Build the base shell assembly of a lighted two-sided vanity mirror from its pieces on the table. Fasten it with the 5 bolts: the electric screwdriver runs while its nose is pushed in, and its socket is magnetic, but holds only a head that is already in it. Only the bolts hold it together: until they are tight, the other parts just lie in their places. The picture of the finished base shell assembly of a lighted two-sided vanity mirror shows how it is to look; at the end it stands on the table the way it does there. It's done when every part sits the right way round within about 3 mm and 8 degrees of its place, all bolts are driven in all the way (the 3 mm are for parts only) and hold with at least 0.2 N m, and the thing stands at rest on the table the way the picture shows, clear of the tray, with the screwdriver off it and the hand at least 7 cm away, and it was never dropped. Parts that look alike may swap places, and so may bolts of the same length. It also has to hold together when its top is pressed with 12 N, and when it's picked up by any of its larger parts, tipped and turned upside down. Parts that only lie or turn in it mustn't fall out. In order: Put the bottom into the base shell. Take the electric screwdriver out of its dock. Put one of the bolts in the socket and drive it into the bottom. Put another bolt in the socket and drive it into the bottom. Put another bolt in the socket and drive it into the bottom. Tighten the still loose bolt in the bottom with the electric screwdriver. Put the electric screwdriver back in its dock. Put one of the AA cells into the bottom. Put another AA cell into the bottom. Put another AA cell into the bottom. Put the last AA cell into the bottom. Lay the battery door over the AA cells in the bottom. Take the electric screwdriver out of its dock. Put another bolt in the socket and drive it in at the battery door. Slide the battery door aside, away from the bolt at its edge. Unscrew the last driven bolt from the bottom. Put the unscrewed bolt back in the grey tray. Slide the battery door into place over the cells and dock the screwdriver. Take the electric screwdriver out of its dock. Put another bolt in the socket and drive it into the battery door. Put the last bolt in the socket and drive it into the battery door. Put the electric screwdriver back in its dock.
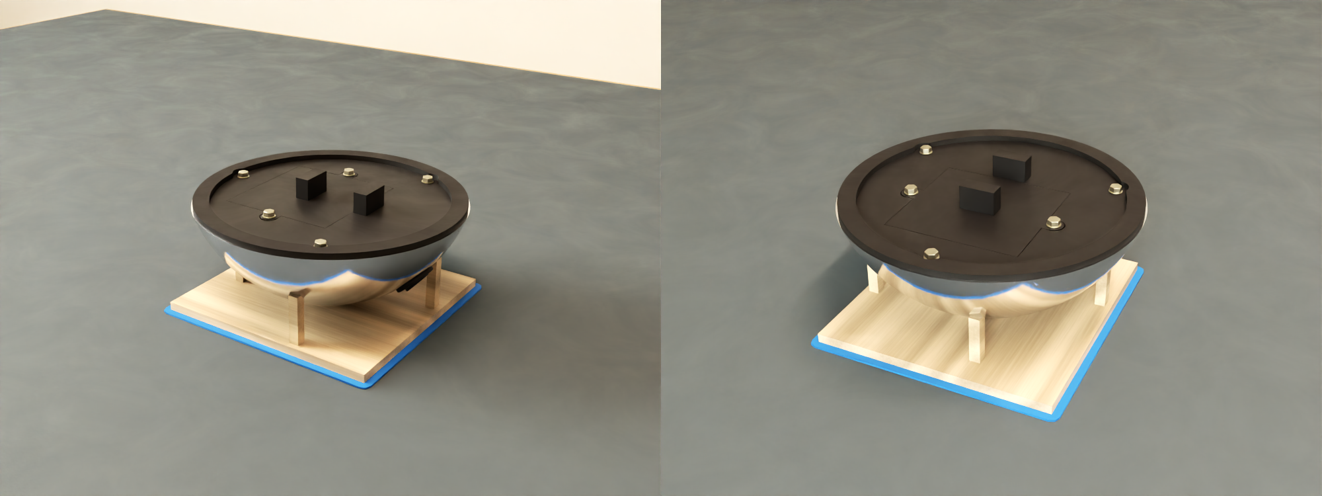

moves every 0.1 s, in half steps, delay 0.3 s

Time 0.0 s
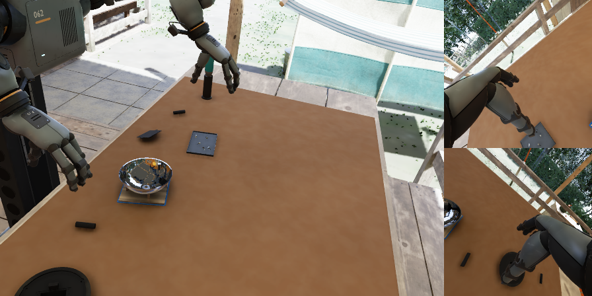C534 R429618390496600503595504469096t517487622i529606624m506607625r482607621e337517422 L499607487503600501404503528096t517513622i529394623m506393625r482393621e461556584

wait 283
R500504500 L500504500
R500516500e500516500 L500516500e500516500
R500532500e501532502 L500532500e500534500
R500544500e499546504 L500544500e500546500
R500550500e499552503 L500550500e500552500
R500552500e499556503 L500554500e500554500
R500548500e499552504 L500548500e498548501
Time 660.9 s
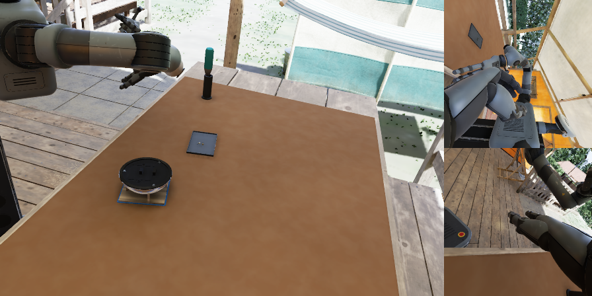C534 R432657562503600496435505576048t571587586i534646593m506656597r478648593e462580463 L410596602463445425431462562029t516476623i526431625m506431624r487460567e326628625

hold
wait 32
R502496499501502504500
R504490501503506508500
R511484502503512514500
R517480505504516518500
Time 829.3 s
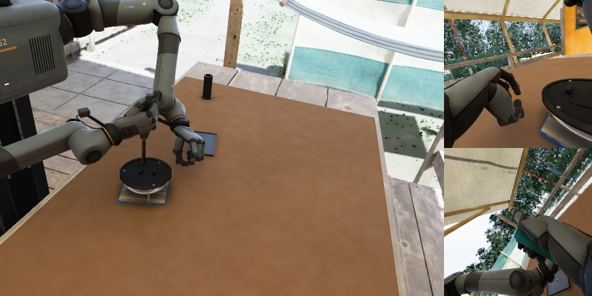C534 R461616475519470594596487476000t572593578i524539591m506528577r488527572e345643401 L484668467504576435425546548001t517466607i525441609m506456575r487460567e455580571

R500512500
hold
R499510498
R497510499
hold
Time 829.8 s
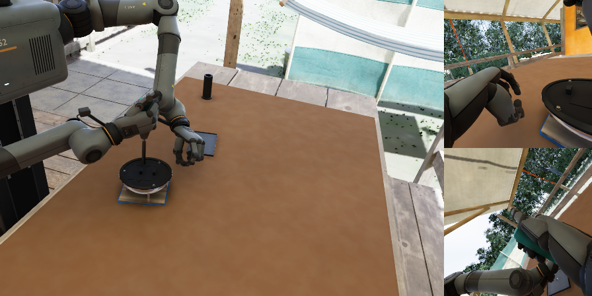C534 R461616475519471594596487476000t572593578i524539591m506528577r488527572e345644402 L484668467504576435425546548001t517466607i525441609m506456575r487460567e455580571

R497512497
hold
hold
R501512496
R502512495
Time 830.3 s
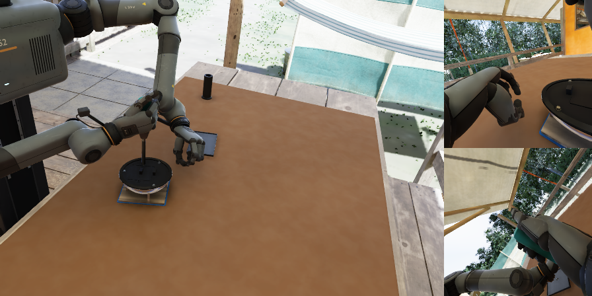C534 R461616475519471594596486476000t572593578i524539591m506528577r488527572e345643401 L484668467504576435425546548001t517466607i525441609m506456575r487460567e455580571

hold
hold
hold
hold
hold
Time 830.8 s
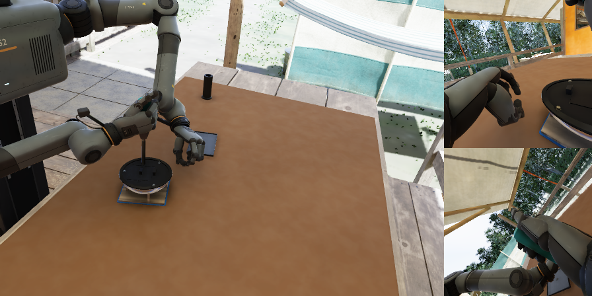C534 R461616475519471594596486476000t572593578i524539591m506528577r488527572e345643401 L484668467504576435425546548001t517466607i525441609m506456575r487460567e455580571

hold
hold
hold
hold
hold
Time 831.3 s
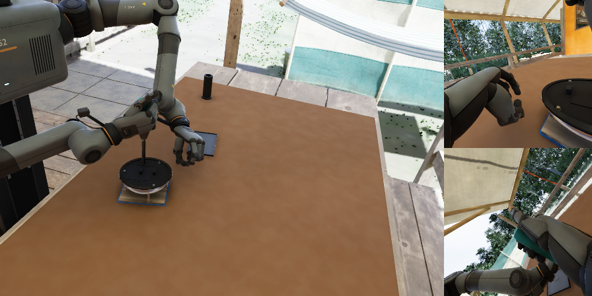C534 R461616475519471594596486476000t572593578i524539591m506528577r488527572e345643401 L484668467504576435425546548001t517466607i525441609m506456575r487460567e455580571

R501512496
hold
R502512495
hold
R502512495
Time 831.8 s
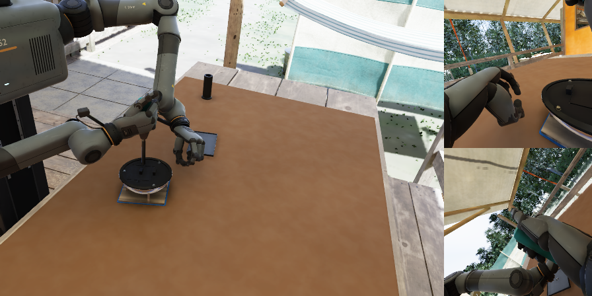C534 R461616475519470594596486476000t572593578i524539591m506528577r488527572e345643401 L484668467504576435425546548001t517466607i525441609m506456575r487460567e455580571

hold
R503512497
R502512499
hold
hold
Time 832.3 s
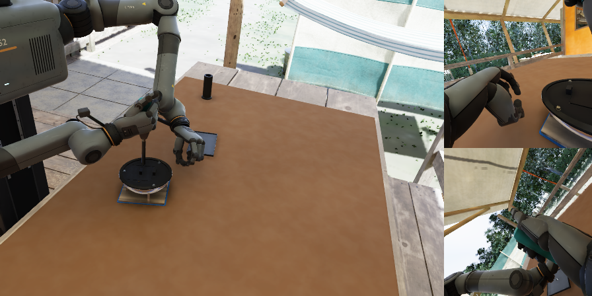C534 R461616475519470594596487476000t572593578i524539591m506528577r488527572e345643401 L484668467504576435425546548001t517466607i525441609m506456575r487460567e455580571

R502512499
R500512500
hold
R499512498
R499512498
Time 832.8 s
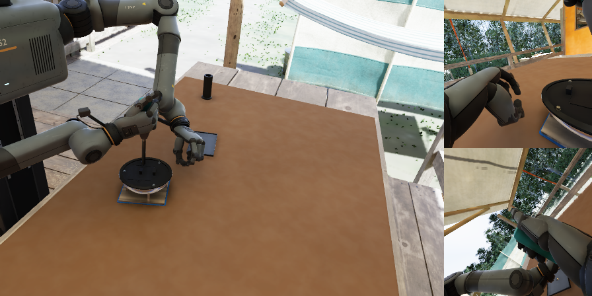C534 R461616475519470594596487476000t572593578i524539591m506528577r488527572e345643402 L484668467504576435425546548001t517466607i525441609m506456575r487460567e455580571

R497512497
hold
hold
R499512496
hold
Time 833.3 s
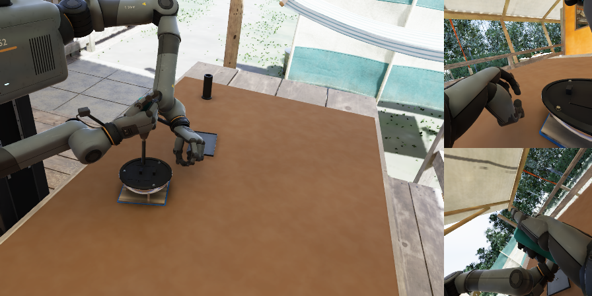C534 R461616476519471594596486476000t572593578i524539591m506528577r488527572e345643402 L484668467504576435425546548001t517466607i525441609m506456575r487460567e455580571

R499512496
R500512494
hold
hold
R502512495
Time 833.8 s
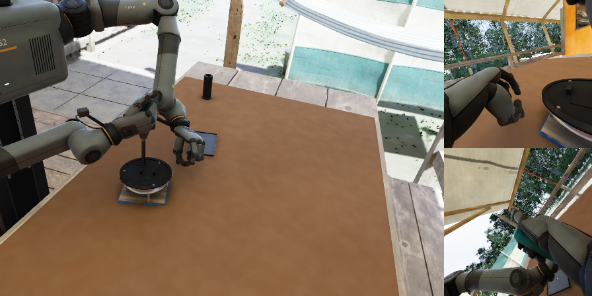C534 R460616475519471594596486476000t572593578i524539591m506528577r488527572e345643401 L484668467504576435425546548001t517466607i525441609m506456575r487460567e455580571

R503512497
hold
hold
hold
R501512497
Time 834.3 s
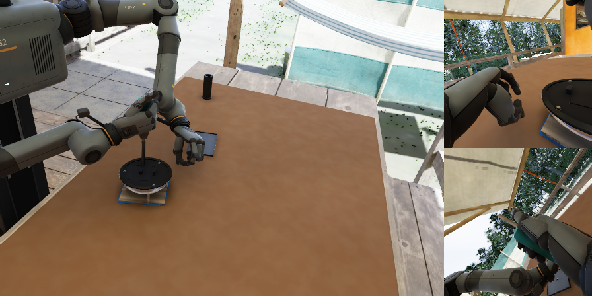C534 R461616475519470594596486476000t572593578i524539591m506528577r488527572e345643401 L484668467504576435425546548001t517466607i525441609m506456575r487460567e455580571

hold
hold
hold
hold
hold
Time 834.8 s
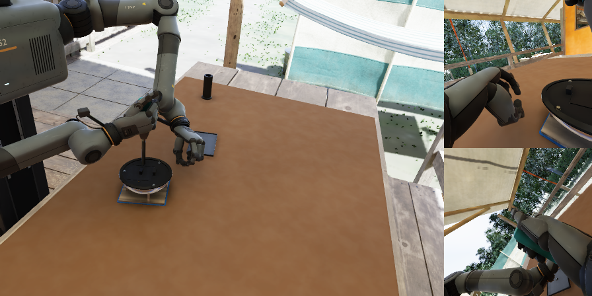C534 R461616475519471594596486476000t572593578i524539591m506528577r488527572e345643401 L484668467504576435425546548001t517466607i525441609m506456575r487460567e455580571

hold
hold
hold
R503512497
hold
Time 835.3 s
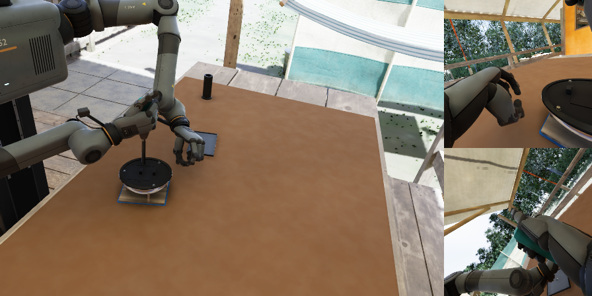C534 R461616475519471594596486476000t572593578i524539591m506528577r488527572e345643401 L484668467504576435425546548001t517466607i525441609m506456575r487460567e455580571

hold
R502512499
R500512500
hold
hold
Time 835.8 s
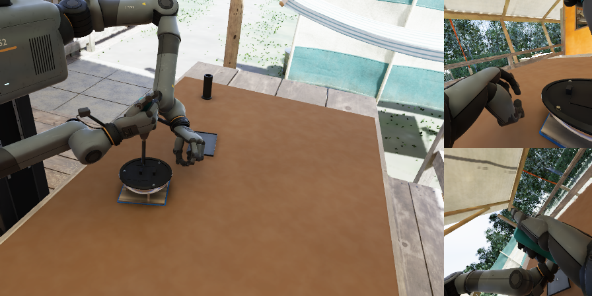C534 R461616475519471594596486476000t572593578i524539591m506528577r488527572e345643401 L484668467504576435425546548001t517466607i525441609m506456575r487460567e455580571

R499512498
R497512497
hold
R499512496
R499512496
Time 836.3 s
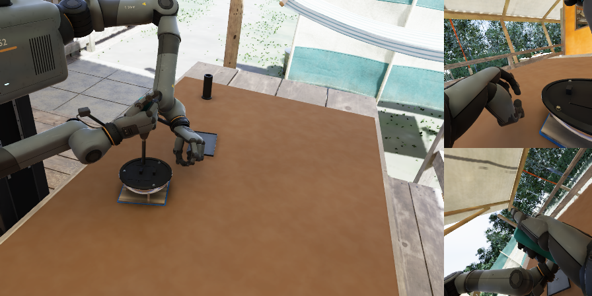C534 R461616476519471594596486476000t572593578i524539591m506528577r488527572e345643402 L484668467504576435425546548001t517466607i525441609m506456575r487460567e455580571

R499512496
R500512494
hold
hold
hold
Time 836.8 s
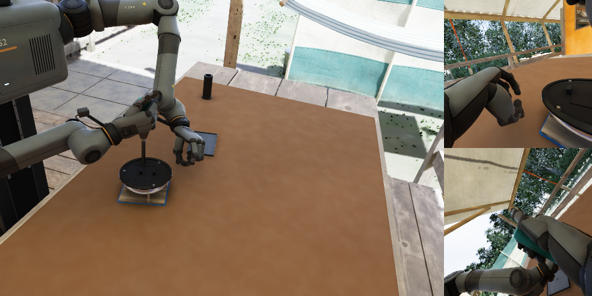C534 R461616475519471594596486476000t572593578i524539591m506528577r488527572e345643401 L484668467504576435425546548001t517466607i525441609m506456575r487460567e455580571

R502512495
hold
R502512495
R502512495
hold
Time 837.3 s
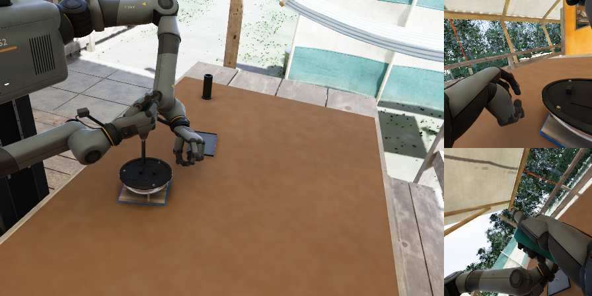C534 R461616475519470594596486476000t572593578i524539591m506528577r488527572e345643401 L484668467504576435425546548001t517466607i525441609m506456575r487460567e455580571

R503512497
hold
R499512498
hold
hold
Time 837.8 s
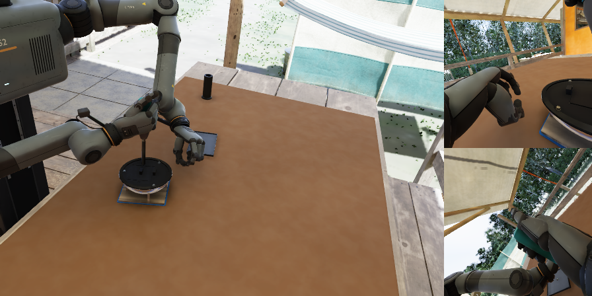C534 R461616475519470594596486476000t572593578i524540591m506528577r488527572e345643401 L484668467504576435425546548001t517466607i525441609m506456575r487460567e455580571

hold
hold
hold
hold
hold
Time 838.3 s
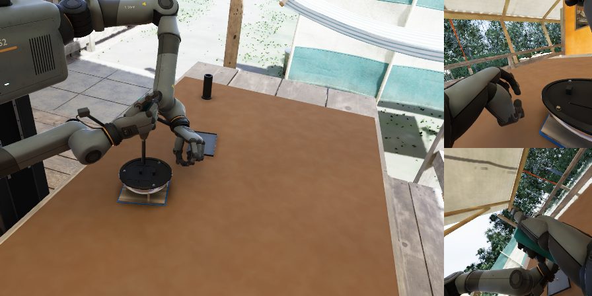C534 R461616475519470594596486476000t572593578i524540591m506528577r488527572e345643401 L484668467504576435425546548001t517466607i525441609m506456575r487460567e455580571

hold
hold
hold
R501508497
R501502497
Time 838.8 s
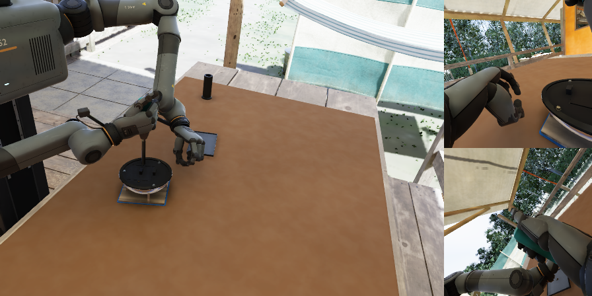C534 R461616475519470594596486476000t572593578i524540591m506528577r488527572e345643401 L484668467504576435425546548001t517466607i525441609m506456575r487460567e455580571

R499498496
R499496496
R499494498
R499490498
R497484499
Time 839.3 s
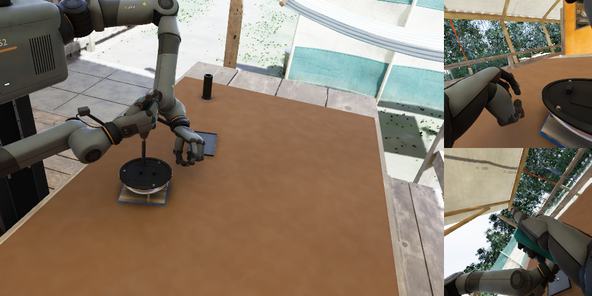C534 R461615475519470594596487476000t572593578i524540591m506528577r488527572e345644402 L484668467504576435425546548001t517466607i525441609m506456575r487460567e455580571

R498486501
R498492501
hold
R499498498
hold
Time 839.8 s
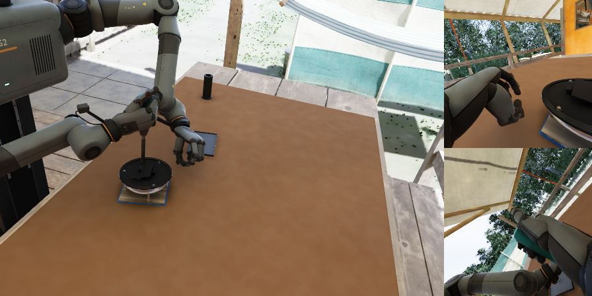C534 R461613475519469593596487476000t572593578i524539591m506528577r488527572e344645403 L485668467504576435425546548001t517466607i525441609m506456575r487460567e455579571

hold
hold
hold
hold
hold
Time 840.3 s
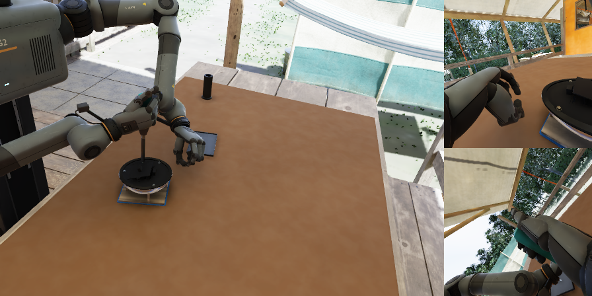C534 R461612475520469593596487476000t572593578i524539591m506528577r488527572e344645403 L485668467504576435425545548001t517466607i525441609m506456575r487460567e455580571

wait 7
R498498501
R498492501
R500486500
R500484500
R498486501r500501493
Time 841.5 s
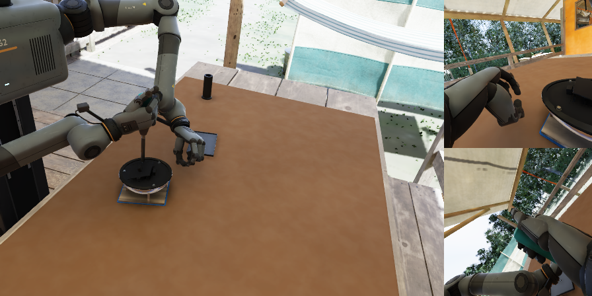C534 R461612475520469593596488476000t572593578i524539591m506528577r488527572e344645403 L485668467504576435425545548001t517466607i525441609m506456575r487460567e455580571

hold
R500496500
R500498500
hold
hold
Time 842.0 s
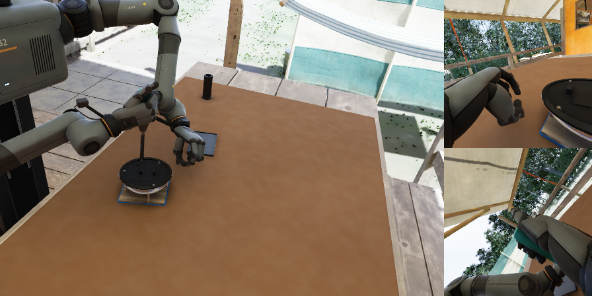C534 R461610475520470593596488476000t572593578i524539591m506528577r488526571e344646405 L485668467504576435425546548001t517466607i525441609m506456575r487460567e455580571

hold
hold
hold
hold
hold
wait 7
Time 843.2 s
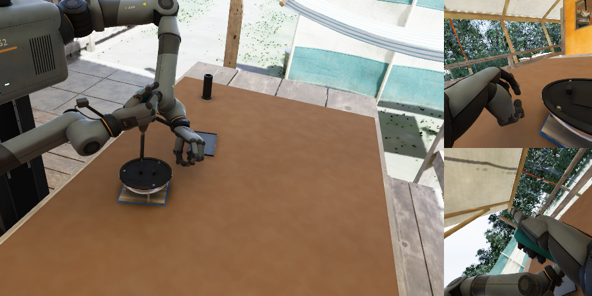C534 R461610475520470593596488475000t572593578i524539591m506528577r488526571e344646405 L485668467504576435425545548001t517466607i525441609m506456575r487460567e455580571

hold
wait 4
R500492500
R498488501
R498484501
R498484501
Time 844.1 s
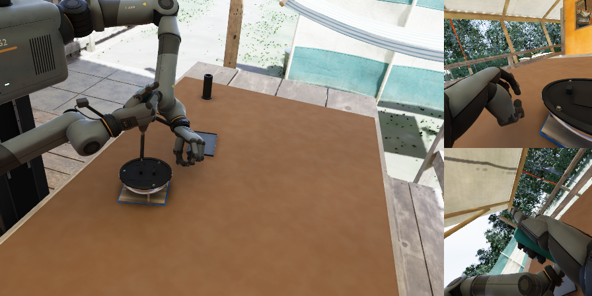C534 R461610475520470593596488475000t572593578i524539591m506528577r488526571e344646405 L485668467504576435425545548001t517466607i525441609m506456575r487460567e455580571

R498488501
hold
R500498500
hold
hold
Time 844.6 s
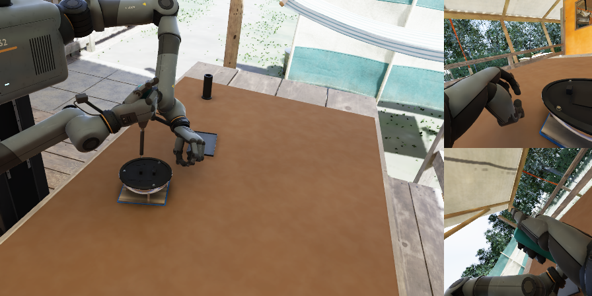C534 R461606475520470593596488476000t572593578i524539591m506528577r488526571e344648407 L485668467504576435425545548001t517466607i525441609m506456575r487460567e455580571

hold
hold
hold
hold
hold
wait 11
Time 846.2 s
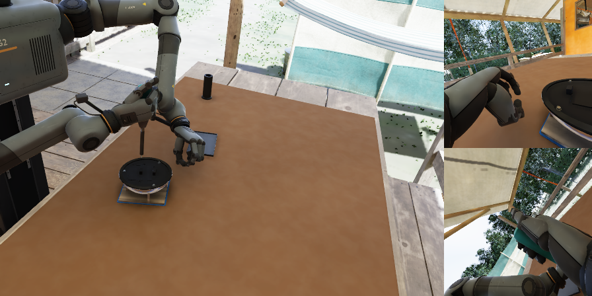C534 R461606475520470593596488475000t572593578i524539591m506528577r488526571e344648407 L485668467504576435425545548001t517466607i525441609m506456575r487460567e455580571

hold
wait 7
R500500500
R498504501
R497508499499500498500
R497510499
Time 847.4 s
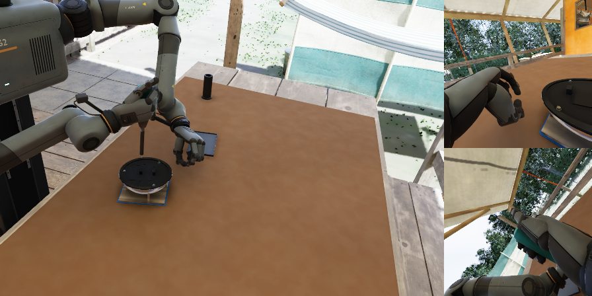C534 R461606475520469593596488475000t572593578i524539591m506528577r488526571e344648407 L485668467504576435425545548001t517466607i525441609m506456575r487460567e455580571

R498510501501500497500
R498510501501500497500
R498512501499500498500
R497512499499500498500
R497510499501500497500
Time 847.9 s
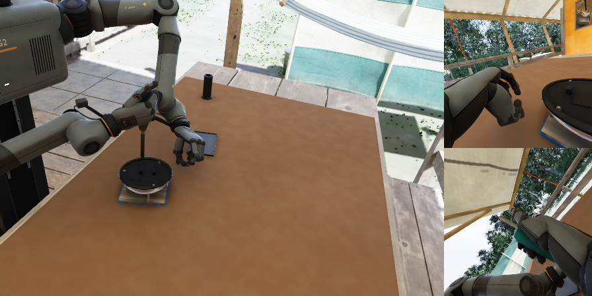C534 R461609475519468593596487475000t572593578i524539591m506528577r488526571e344646405 L485668467504576435425545548001t517466607i525441609m506456575r487460567e455580571

R498508501
R498506501
R500504500
R500500500
hold
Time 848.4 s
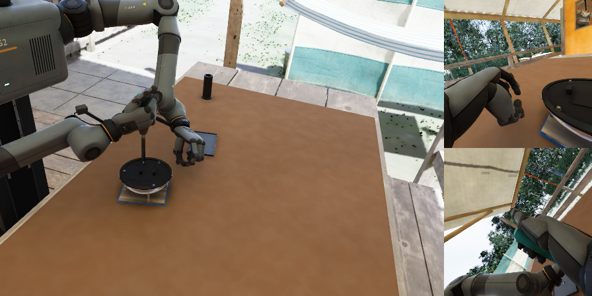C534 R460612474519466592596485475000t572593578i524539591m506528577r488526571e344644402 L485668467504576435425545548001t517466607i525441609m506456575r487460567e455580571

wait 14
R500500500
R500502500
R500502500
hold
hold
